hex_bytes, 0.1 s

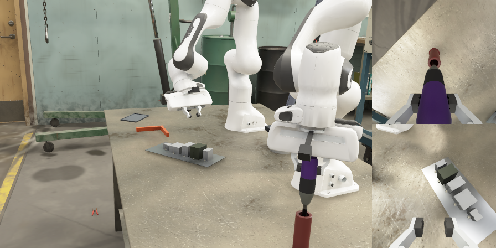R 39 442 1700, 30 71 -64, -91 2 -41, 30. L 295 359 900, -1 100 -1, -90 0 43, 37. Camera 1346, 0 27 96, 100 -1 0

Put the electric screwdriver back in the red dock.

8008008008008008009FF7FD802871800800800FFF
